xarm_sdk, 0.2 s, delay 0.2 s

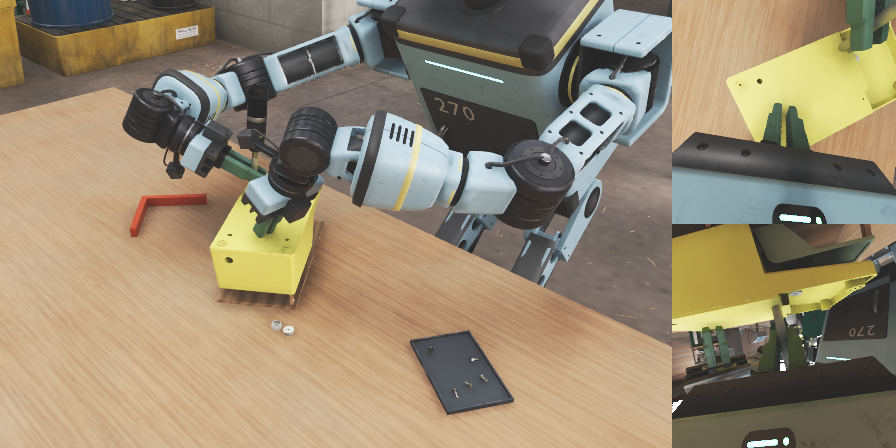R 538 -153 153, -53 70 -48, -79 -61 -3, 11. L 612 -46 126, 0 -51 -86, -100 0 0, 8. Base. Camera 1160 668 656, -61 -61 -51, -71 70 0
right.set_servo_cartesian([537.8, -153.2, 153.4, -176.8, 61.5, -49.3])
right.set_gripper_position(85)
left.set_servo_cartesian([611.6, -45.6, 126.4, -179.8, -31.0, -90.1])
left.set_gripper_position(63)
base.move(0.0, 0.0, 0.0)

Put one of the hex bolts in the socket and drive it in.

right.set_servo_cartesian([536.7, -151.8, 151.1, -178.0, 62.0, -49.8])
right.set_gripper_position(247)
left.set_servo_cartesian([611.8, -44.5, 113.5, -180.4, -30.0, -89.7])
left.set_gripper_position(70)
base.move(0.0, 0.1, 0.0)
